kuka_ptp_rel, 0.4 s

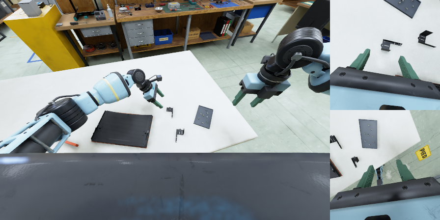R joints 113 65 -87 119 -87 94 60, 415 -313 1022, 0 0 -100, -10 -99 0, 59. L joints 82 18 -72 64 92 -65 -58, 569 21 844, -5 -57 -82, -100 7 1, 77. Torso joints 460. Base. Head 0 56. Camera 151 0 1364, 56 0 -83, 0 -100 0

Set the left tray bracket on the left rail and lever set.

R: PTP_REL {A1 -0.01, A2 0.02, A3 0.00, A4 -0.03, A5 0.00, A6 -0.01, A7 -0.05}
L: PTP_REL {A1 -0.14, A2 -1.35, A3 0.23, A4 -2.12, A5 0.33, A6 0.18, A7 -1.15}
